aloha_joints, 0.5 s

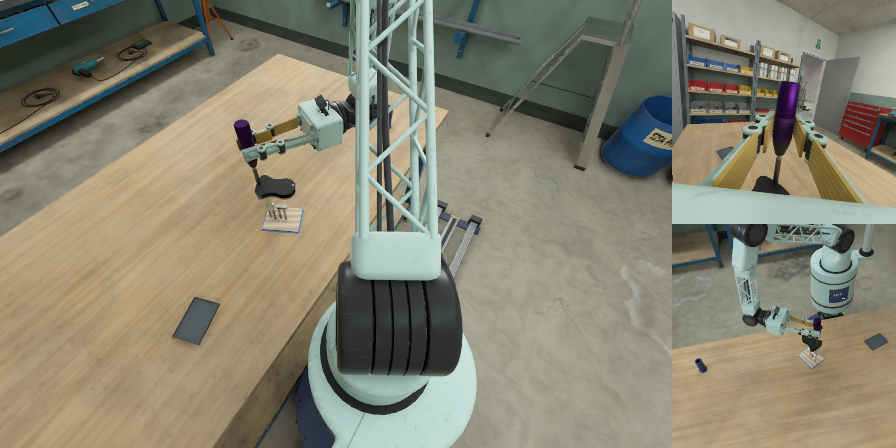R joints 58 55 121 61 92 3, 532 -248 303, 49 87 -1, 87 -49 1, 35. Torso joints 166. Base. Camera 19 149 825, 31 -49 -81, -84 -54 0
[1.017, 0.957, 2.111, 1.069, 1.597, 0.059, 0.20, 0.166, 0.000, 0.000, 0.000]

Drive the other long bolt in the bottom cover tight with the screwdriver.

[1.023, 0.929, 2.119, 1.064, 1.604, 0.078, 0.14, 0.166, 0.000, 0.000, 0.000]
